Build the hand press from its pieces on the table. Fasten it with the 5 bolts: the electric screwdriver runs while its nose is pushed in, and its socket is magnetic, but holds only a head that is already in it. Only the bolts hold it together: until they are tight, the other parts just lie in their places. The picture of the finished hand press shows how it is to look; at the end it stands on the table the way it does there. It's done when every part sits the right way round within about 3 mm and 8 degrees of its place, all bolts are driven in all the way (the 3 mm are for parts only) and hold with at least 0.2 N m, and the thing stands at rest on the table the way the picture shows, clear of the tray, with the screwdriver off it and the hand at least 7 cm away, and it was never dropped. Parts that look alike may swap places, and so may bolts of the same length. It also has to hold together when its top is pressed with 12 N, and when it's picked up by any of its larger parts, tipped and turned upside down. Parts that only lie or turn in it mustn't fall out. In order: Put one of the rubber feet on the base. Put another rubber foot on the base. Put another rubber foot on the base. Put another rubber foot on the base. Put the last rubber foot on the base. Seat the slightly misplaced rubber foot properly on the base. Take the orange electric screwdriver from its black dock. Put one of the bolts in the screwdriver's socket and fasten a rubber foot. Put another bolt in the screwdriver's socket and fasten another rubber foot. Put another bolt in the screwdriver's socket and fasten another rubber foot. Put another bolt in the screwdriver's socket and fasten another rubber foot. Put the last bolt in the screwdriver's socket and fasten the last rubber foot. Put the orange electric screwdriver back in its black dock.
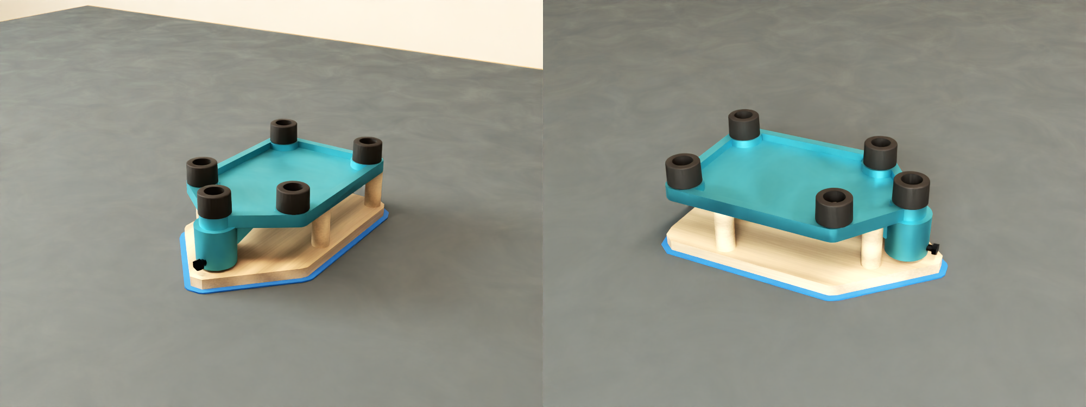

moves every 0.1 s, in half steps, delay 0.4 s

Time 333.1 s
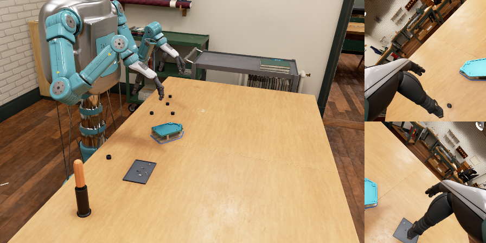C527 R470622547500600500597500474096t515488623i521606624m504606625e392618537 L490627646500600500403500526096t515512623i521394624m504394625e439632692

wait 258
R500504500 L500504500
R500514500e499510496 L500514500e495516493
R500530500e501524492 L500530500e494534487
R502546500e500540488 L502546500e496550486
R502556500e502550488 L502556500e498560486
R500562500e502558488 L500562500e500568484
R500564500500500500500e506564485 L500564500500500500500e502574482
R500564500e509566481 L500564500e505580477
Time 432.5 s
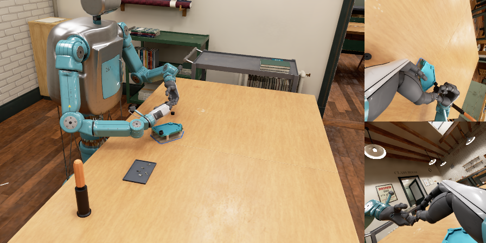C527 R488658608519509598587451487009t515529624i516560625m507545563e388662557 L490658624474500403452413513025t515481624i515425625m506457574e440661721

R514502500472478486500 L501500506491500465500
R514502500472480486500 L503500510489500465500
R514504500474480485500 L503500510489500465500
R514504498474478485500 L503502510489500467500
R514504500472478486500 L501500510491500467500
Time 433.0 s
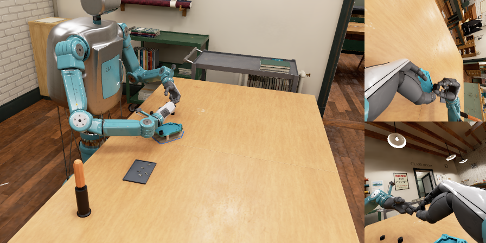C527 R490660607504528596580442513009t515529624i516560625m507545563e399658552 L491658626474501403429432519025t515481624i515425625m506457574e435662725

R512502500472478486500 L501500510491500465500
R512502500474478485500 L501500510489500465500
R512504502474480485500 L503500510489500465500
R512504502474480485500 L503502510491500467500
R512504502472478486500 L503502508491500467500
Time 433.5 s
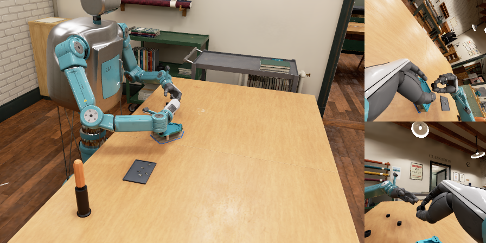C527 R493662607491553584565439545009t515529624i516560625m507545563e414650548 L492658629474501403411462524025t515481624i515425625m506457574e429661730

R512504500472478486500 L503500508491500465500
R512504502474478485500 L503498510491500465500
R512504502474478485500 L501500510491500465500
R510504503472480486500 L501500508489500465500
R510504503472480486500 L501500508489500463500
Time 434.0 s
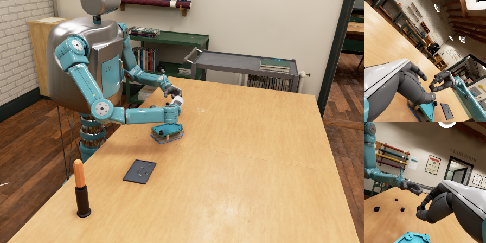C527 R496664607484573567546446570009t515529624i516560625m507545563e426642549 L493658631474500403404493526025t515481624i515425625m506457574e427661731

R511504505474478483500 L501500510491500463500
R513504504474478485500 L501500510492500469500
R511504505474480485500 L503500508493500475500e501504480
R508504503472480486500 L503500504495500478500e509502493
R508506503472478486500 L500500502498500484500
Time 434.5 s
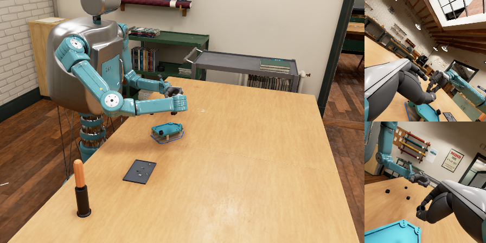C527 R499666606484587546527459587009t515529624i516560625m507545563e433636551 L493658633474500403406523525025t515481624i515425625m506457574e421665721

R506504503474478485500 L500500502499500492500e506500503
R505502503474478485500
R505504505474480485500
R506508503476482487500e515478510
R506520501485488492500
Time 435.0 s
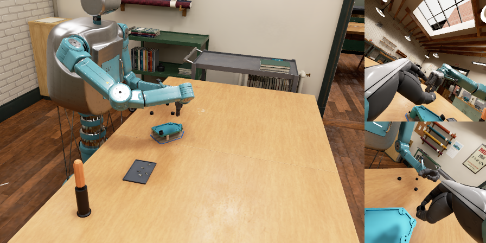C527 R502668606491598518502482598009t515529624i516560625m507545563e442628555 L493658635475500403412542523025t515481624i515425625m506457574e421667716

R508530501493494495500
R506534501
R502526500500500500500
R500516500
hold
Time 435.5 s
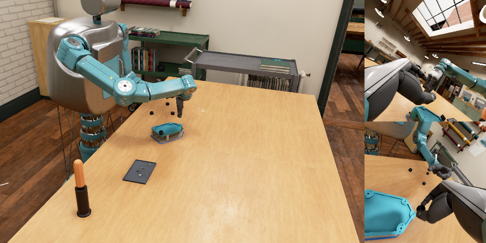C527 R504672606499600501488499599009t515529624i516560625m507545563e445625558 L493658635475500403412542523025t515481624i515425625m506457574e421666717

hold
hold
hold
hold
hold
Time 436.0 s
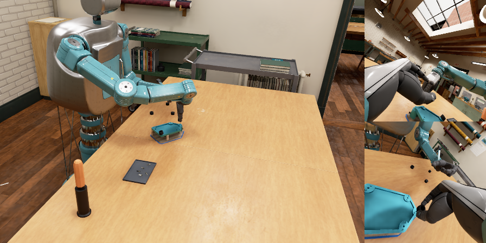C527 R504675606499600501488499599009t515529624i516560625m507545563e445626559 L493658635475500403412542523025t515481624i515425625m506457574e421666717

hold
hold
hold
hold
hold
hold
hold
hold
hold
hold
hold
Ri501492497
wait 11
Rt501510497
hold
hold
Rt501509498
hold
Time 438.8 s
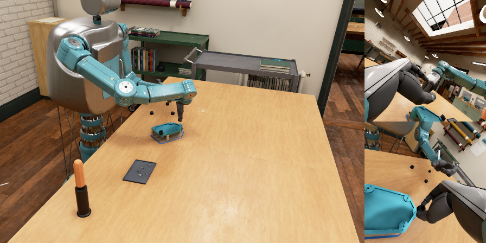C527 R504675606499600501488499599008t515529624i516560625m507545563e445626559 L493658635475500403412542523025t515481624i515425625m506457574e421666717

hold
R500502500
R500506502
R500510502500500502500
R500510502
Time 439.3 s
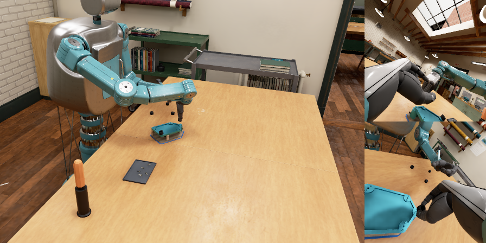C527 R504675606499600501488499599008t515529624i516560625m507545563e445626559 L493658635475500403412542523025t515481624i515425625m506457574e421666717

R502510502
R502510502
R500510500
R500508500
R500506500
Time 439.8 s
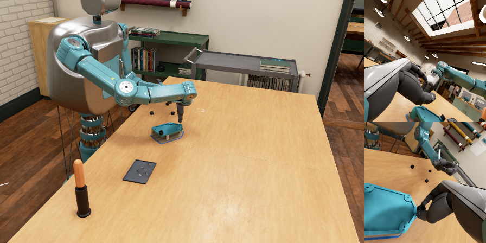C527 R505678607498600501488498599008t515529624i516560625m507545563e445626561 L493658635475500403412542523025t515481624i515425625m506457574e421666717

hold
hold
hold
hold
hold
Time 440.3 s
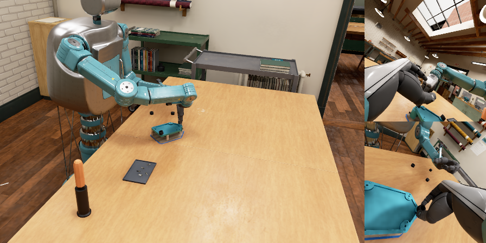C527 R505679607498600501488498599008t515529624i516560625m507545563e445627561 L493658635475500403412542523025t515481624i515425625m506457574e421666717

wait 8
R500502500
R500504500
R500506500
hold
R500504500
R500504500
R500506500
hold
R500504500
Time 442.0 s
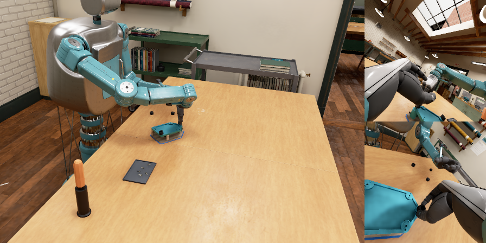C527 R505680607498600501488498599008t515529624i516560625m507545563e445627562 L493658635475500403412542523025t515481624i515425625m506457574e421666717

R500504500
R500504500
R500506500t500509498
hold
hold
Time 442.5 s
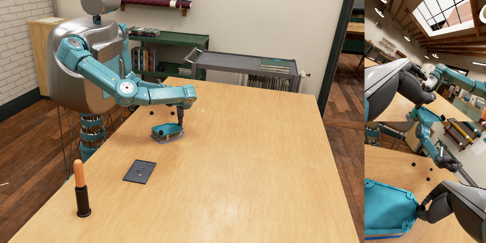C527 R505681607498600501488498599008t515529624i516560625m507545563e445627562 L493658635475500403412542523025t515481624i515425625m506457574e421666717

hold
hold
Re492524517
hold
hold
hold
